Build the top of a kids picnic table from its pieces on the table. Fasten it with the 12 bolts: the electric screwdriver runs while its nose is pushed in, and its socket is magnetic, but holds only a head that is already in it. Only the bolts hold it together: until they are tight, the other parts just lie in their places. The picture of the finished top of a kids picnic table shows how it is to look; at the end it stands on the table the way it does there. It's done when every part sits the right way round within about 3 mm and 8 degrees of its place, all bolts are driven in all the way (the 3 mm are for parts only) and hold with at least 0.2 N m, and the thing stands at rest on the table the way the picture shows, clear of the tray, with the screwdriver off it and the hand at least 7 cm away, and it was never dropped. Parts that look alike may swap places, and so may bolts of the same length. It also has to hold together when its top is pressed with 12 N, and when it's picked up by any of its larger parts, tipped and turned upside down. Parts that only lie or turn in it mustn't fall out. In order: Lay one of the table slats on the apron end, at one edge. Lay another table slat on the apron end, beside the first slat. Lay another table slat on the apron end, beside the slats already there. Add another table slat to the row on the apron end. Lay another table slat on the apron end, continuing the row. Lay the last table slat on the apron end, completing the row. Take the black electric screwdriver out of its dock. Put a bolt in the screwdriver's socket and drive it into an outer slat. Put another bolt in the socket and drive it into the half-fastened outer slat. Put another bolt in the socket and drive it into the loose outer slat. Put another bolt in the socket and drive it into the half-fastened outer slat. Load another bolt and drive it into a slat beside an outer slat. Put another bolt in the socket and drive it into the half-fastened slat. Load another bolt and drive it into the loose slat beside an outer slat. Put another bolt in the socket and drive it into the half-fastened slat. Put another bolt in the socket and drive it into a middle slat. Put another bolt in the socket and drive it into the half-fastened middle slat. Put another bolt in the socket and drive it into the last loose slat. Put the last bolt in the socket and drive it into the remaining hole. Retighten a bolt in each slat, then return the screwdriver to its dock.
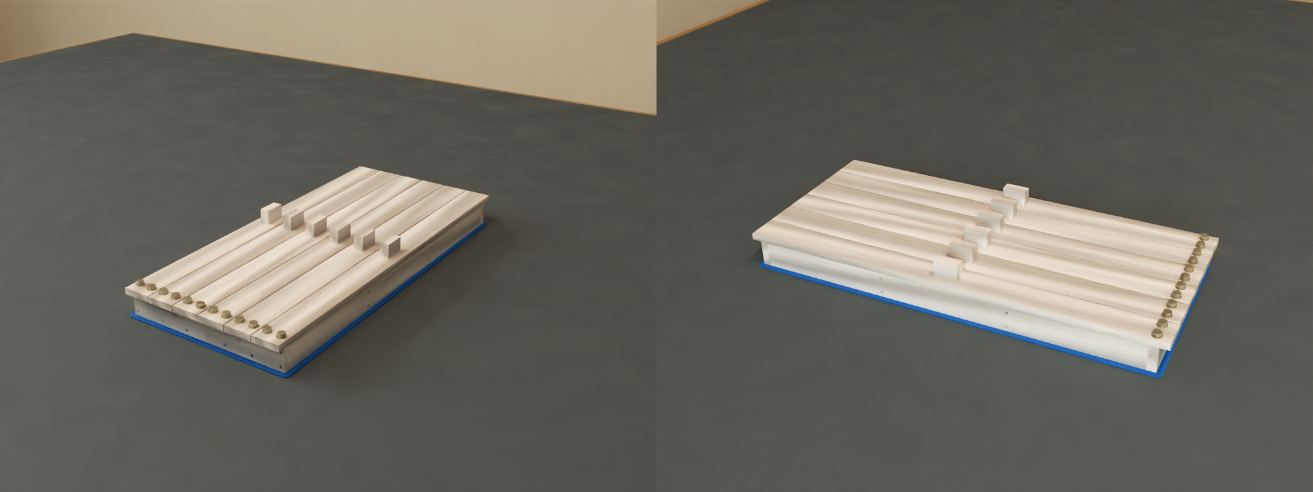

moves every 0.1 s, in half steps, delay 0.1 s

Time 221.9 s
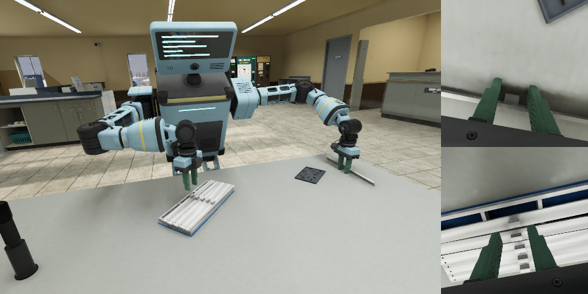C519 R468599432500600501550499587034e391546430 L644616485500600500484500599034e611526545

hold
hold
hold
hold
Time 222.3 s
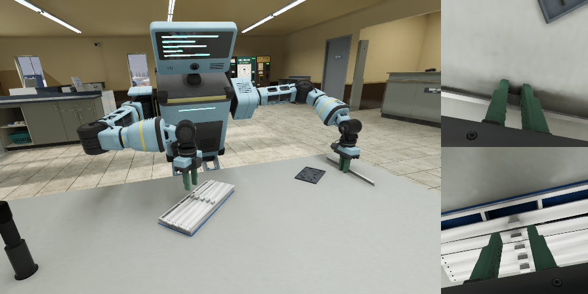C519 R468599432500600501550499587034e391546430 L644616485500600500484500599017e611526545

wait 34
L500498500
L499488498
L495476498
L483458498499500503500
L468446495498500505500
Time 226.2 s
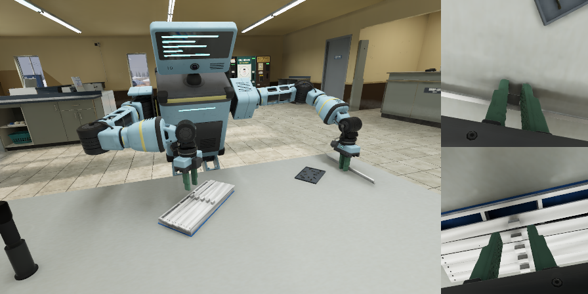C519 R468599432500600501550499587034e391546430 L643613485500600500484500599017e611526547

L441454489499500510500
L419470486500498512500e495562532
L404486485499498514500
L397494484497498515500
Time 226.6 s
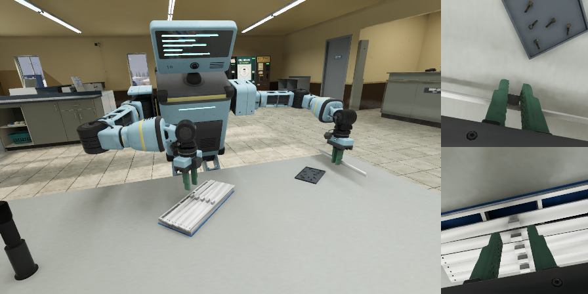C519 R468598432500600500550499587034e391545430 L629603482493600498483501599017e610536555

L395502485498498517500
L395498481497498515500e502494499
L398500482497498515500
L395498481498498517500
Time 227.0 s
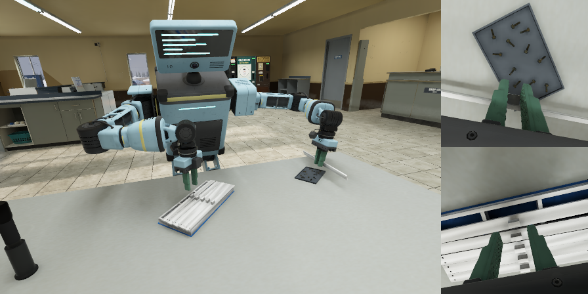C519 R468599432500600501550499587034e391545430 L607604478482598496482500598017e609541557

L397496480496498518500e507440475
L397496480495498516500e503438469
Re497498499 L395498481495496516500
L395494481497496515500e499442453
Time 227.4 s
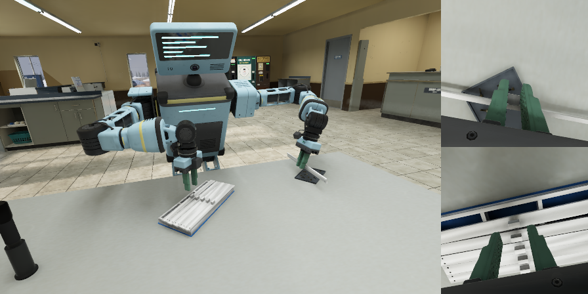C519 R468599432500600501550499587034e391546430 L584603475471596494480500598017e610529552

L397494480495498516500
L397500480495498516500
L401498480495498516500
L406500484497498515500
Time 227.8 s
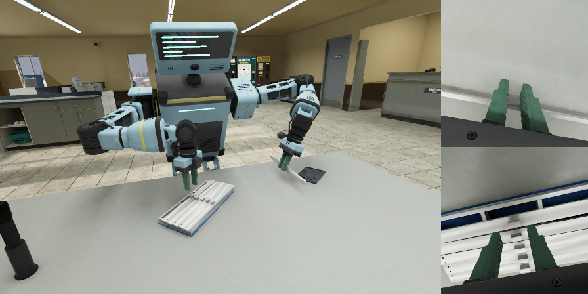C519 R468599432500600501550499587034e391545430 L562603471461592491479500598017e610518541

L420506485496498514500
L436516488497498511500
L453524490498498508500
L466528492498498505500
